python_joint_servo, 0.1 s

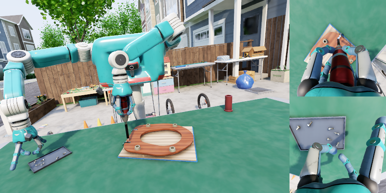R joints 61 73 -93 84 -87 53 -62, 442 -471 43, 0 0 -100, -8 -100 0, 9, tips 0 -11 111, 96 0 108, 0 12 111, -92 0 112. L joints 101 10 -101 69 -71 64 -41, 446 -63 169, 0 -4 -100, -42 -91 4, 28, tips 0 24 122, 18 0 122, 0 -18 123, -24 0 122. Torso joints 485. Base. Camera 1055 -23 382, -96 8 -25, 12 99 -12
right.servo_j([1.071, 1.266, -1.622, 1.471, -1.526, 0.929, -1.079])
right.gripper.move(0.009)
right.move_thumb(0.000, -0.011, 0.111)
right.move_index(0.096, 0.000, 0.108)
right.move_middle(0.000, 0.012, 0.111)
right.move_ring(-0.092, 0.000, 0.112)
left.servo_j([1.761, 0.170, -1.759, 1.208, -1.231, 1.117, -0.721])
left.gripper.move(0.028)
left.move_thumb(0.000, 0.024, 0.122)
left.move_index(0.018, 0.000, 0.122)
left.move_middle(0.000, -0.018, 0.123)
left.move_ring(-0.024, 0.000, 0.122)
torso.move(0.485)
base.move(0.000, 0.000, 0.000)

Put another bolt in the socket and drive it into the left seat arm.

right.gripper.move(0.010)
right.move_ring(-0.095, 0.000, 0.109)
left.servo_j([1.759, 0.171, -1.760, 1.207, -1.232, 1.116, -0.722])
left.gripper.move(0.013)
left.move_thumb(0.001, -0.006, 0.103)
left.move_index(-0.019, 0.002, 0.093)
left.move_middle(0.004, 0.018, 0.096)
left.move_ring(0.016, 0.002, 0.090)
